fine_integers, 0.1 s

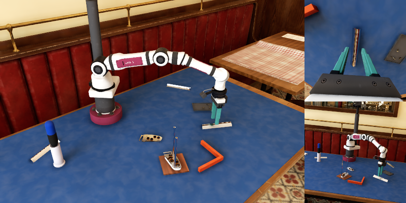R 566 -43 45, 0 0 -100, -25 97 0, 40. Camera 354 -1134 804, -8 85 -52, 100 9 0
56595,-4314,4456,-3947,31133,-32,4000

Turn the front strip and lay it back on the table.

56594,-4315,4105,-3939,31131,-28,4000
